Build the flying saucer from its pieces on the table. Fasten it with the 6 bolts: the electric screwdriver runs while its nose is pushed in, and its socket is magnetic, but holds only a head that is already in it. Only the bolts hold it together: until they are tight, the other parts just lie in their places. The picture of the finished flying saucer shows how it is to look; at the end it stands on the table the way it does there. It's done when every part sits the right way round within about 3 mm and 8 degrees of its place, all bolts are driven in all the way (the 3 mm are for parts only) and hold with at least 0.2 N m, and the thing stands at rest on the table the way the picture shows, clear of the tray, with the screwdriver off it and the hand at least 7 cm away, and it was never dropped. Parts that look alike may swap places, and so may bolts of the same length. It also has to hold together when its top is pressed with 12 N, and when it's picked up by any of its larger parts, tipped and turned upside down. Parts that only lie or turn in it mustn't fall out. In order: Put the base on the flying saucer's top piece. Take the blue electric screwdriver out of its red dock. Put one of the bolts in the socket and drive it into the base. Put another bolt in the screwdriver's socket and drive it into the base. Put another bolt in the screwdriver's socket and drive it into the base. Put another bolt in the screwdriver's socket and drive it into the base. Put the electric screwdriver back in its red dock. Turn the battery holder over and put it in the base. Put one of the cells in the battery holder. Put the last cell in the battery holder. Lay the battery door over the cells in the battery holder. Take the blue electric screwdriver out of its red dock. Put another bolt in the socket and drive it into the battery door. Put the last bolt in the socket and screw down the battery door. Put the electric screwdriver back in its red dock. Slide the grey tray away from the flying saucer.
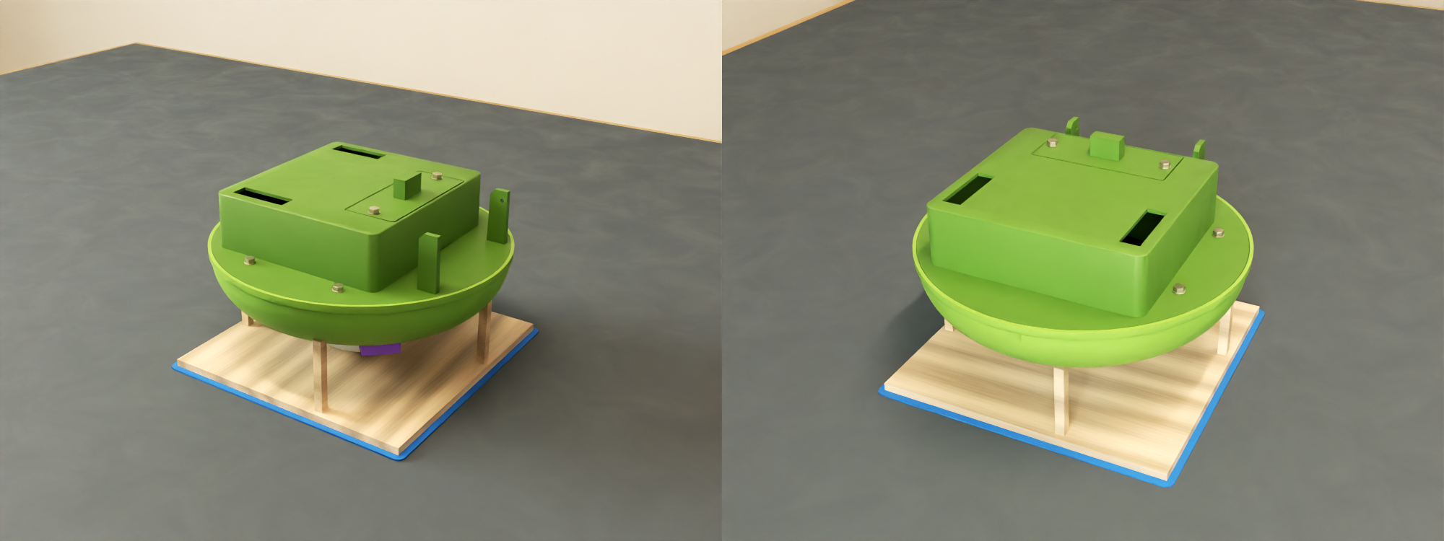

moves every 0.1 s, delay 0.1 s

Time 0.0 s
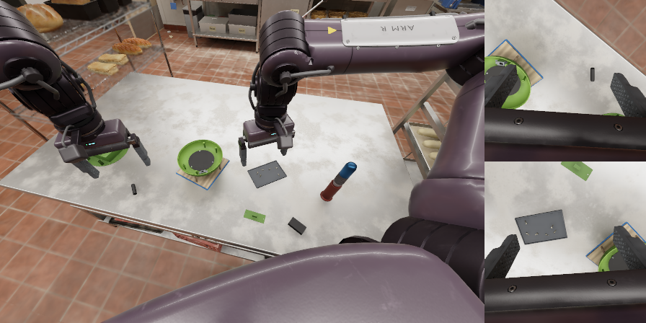C552 R516601332500600500405500469110e587522316 L426593317499600499405499469110e388516255 E482553

R500499499 L500499499
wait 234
B500501498
B501505491
B503511479
B504517467
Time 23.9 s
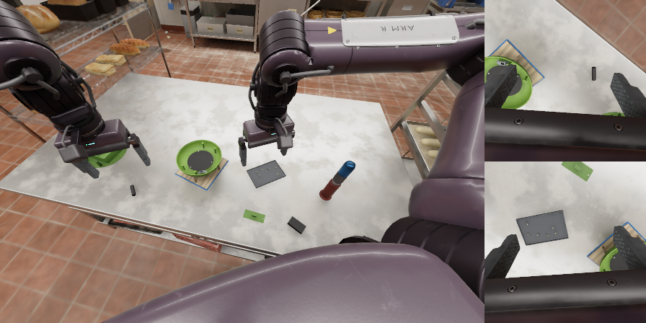C552 R516601332500600500405500469110e586522317 L426593317499600499405499469110e388516254 E482553

B506523456
B507529446
L499500498 B508533438
B510536432
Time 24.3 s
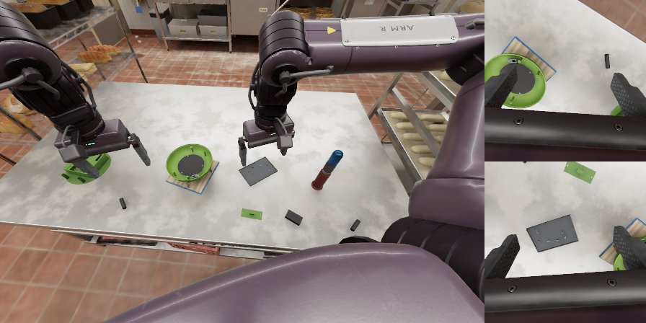C552 R516601332500600499405500469110e586522318 L426593317499600499405499469110e389516252 E482553

B511538427
B511539425
B511538425
B511537427
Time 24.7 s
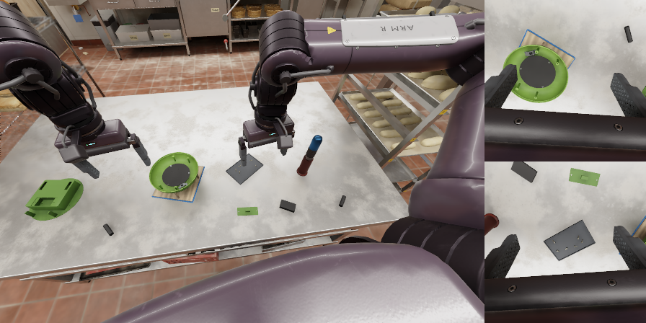C552 R516601332500600500405500469110e587522319 L426593318499600499405499469110e390516252 E482553

B510536431
B508533437
B507529445
B506524454
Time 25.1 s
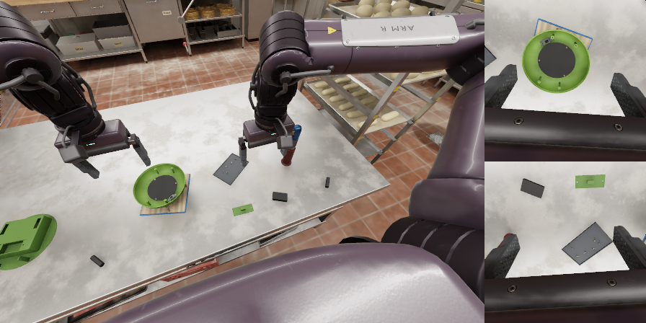C552 R516601332500600500405500469110e587522318 L426593317499600499405499469110e390516253 E482553

R502500499 B505518465
B503512477
B501505489
hold
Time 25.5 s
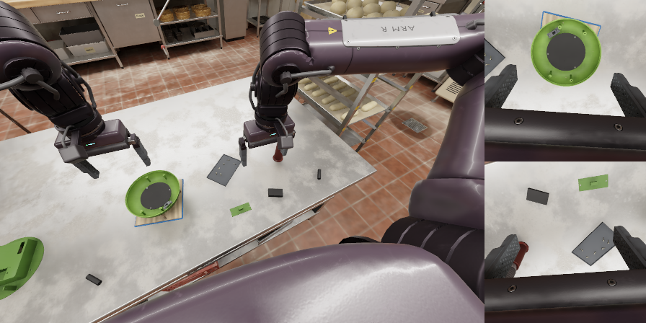C552 R517601331500600500405500469110e588522316 L426593317499600499405499469110e389516254 E482553

hold
hold
hold
hold
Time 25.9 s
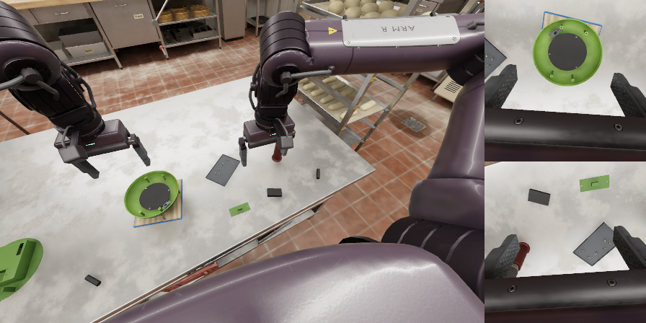C552 R516601331500600500405500469110e587522316 L426593317499600499405499469110e388516255 E482553

hold
hold
hold
hold
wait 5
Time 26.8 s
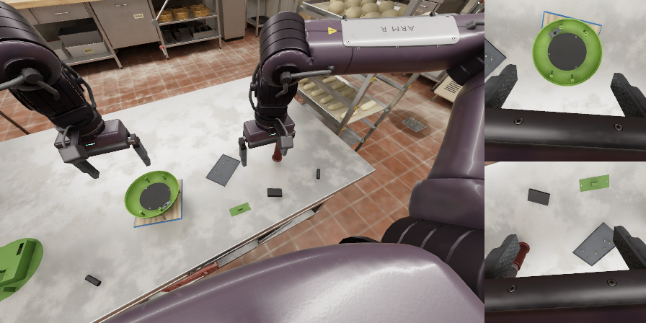C552 R516601331500600500405500469110e587522316 L426593317499600499405499469110e388516255 E482553

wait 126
R497500498500498501500 L498500498500501500500
R492500497500495502500e494493500 L493503496500503500500e499499497
R482501496501490503500e488485500 L485506493500506500500e497496491
R469501494502484505500e481484501 L475510490500509500500e495494485
R458502493503478507500 L467514487500512500500e493497480
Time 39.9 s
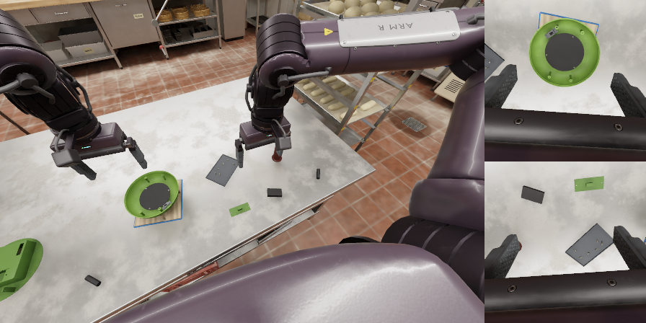C552 R512602331498600500408498461110e585519316 L422595316499600499404499473110e387515252 E482553

R450503492504474509500e474496509 L460517485500515500500
R447503491504472510500 L457518485500516500500
R447503491505472510500 L456518484500516500500
R448503491507472509500 L456518484501517500500
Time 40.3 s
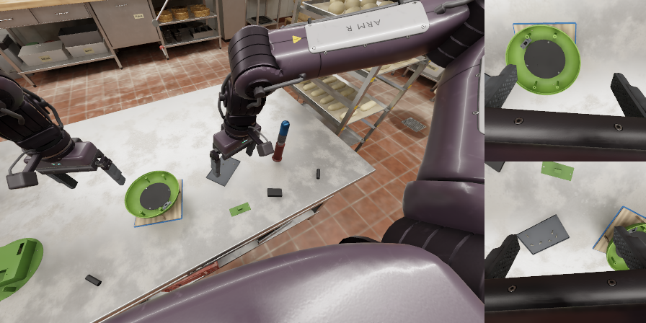C552 R492603328485599502430491430110e574516319 L406602311499600499400499495110e382517243 E482553

R447502491508472510500 L457517484501517501500
R449502491509473509500 L458517484500517501500
R455502492509476508500 L458518484500517501500
R464502494507481507500 L458518484500516500500
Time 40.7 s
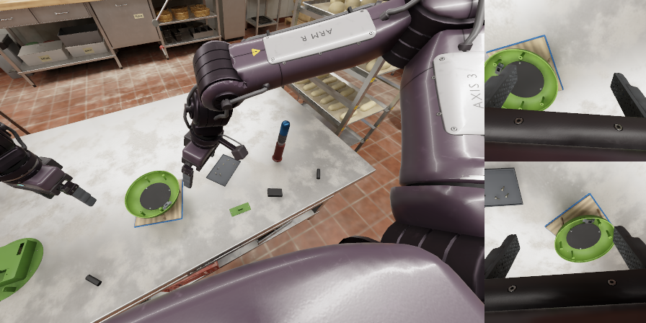C552 R468605324471596503467493406110e561518323 L386610304500600500402500521110e377524233 E482553

R476501496505487505500 L458517484500516500500
R488500497503493503500 L458517484500517501500e495516491
R497499499502497502500e497498499 L459518483500517501500e494520492
L459518482500517501500
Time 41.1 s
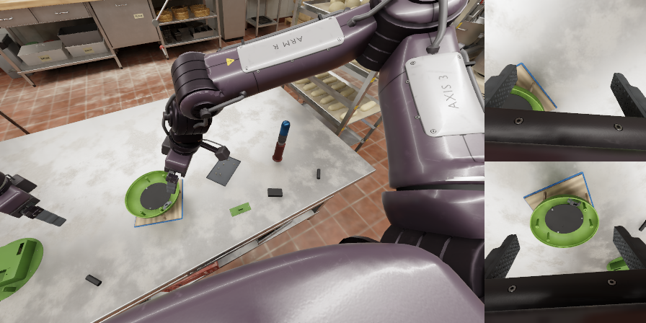C552 R456605323464593504488499401110e554519324 L367618297500600500411500545110e374531226 E482553

L457518483500517501500e497516497
L457518485500517501500
R501499499 L458518485500516501500e498512505
L458516485501517501500
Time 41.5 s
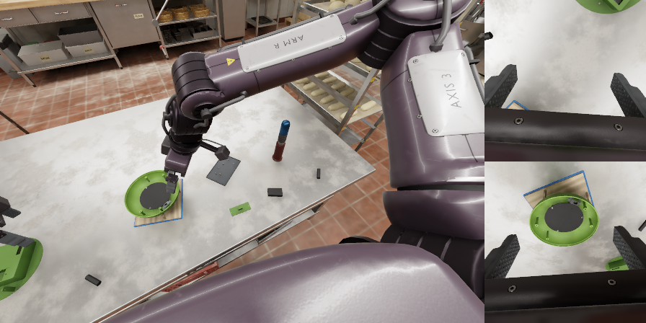C552 R456605323463593504489500401110e554518324 L348627290500600499425501566110e373538224 E482553

L458517483500517500500e500511513
L458517485500517501500
L458517485500517501500
L460516485500516501500e503517530
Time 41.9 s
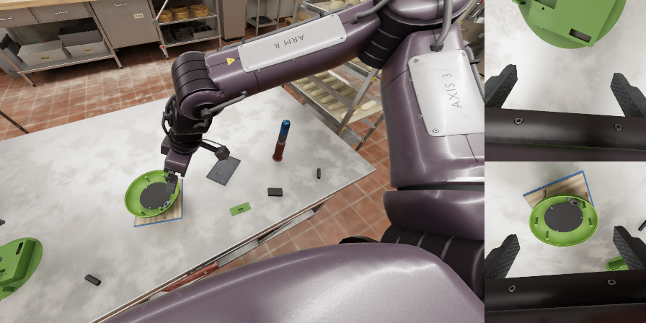C552 R456604323463593504489500401110e554518324 L326636283500600500447500585110e373543231 E482553

L465515486501514500500
L472514487501511500500
L481508492500508501500
L491502496500504501500
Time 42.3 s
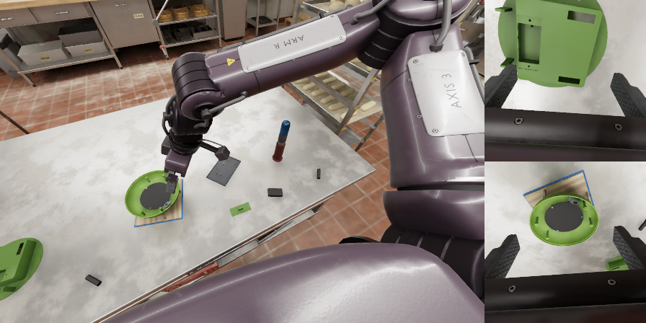C552 R456605323463593504488500401110e554518324 L312643278501600500463500593110e375550241 E482553

hold
L502498498500500501500
hold
hold
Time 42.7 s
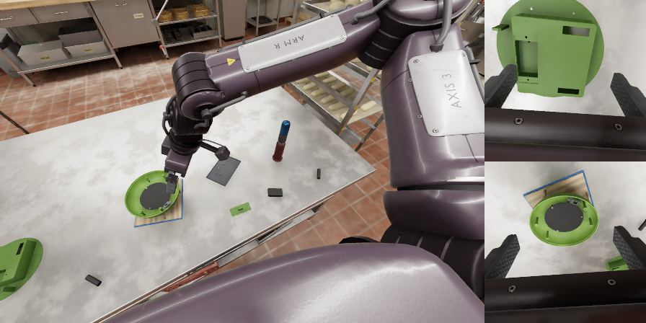C552 R456605323463593504488500401110e554518324 L309644277500600500467500594110e376553245 E482553

hold
hold
hold
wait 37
L503500499500500500486
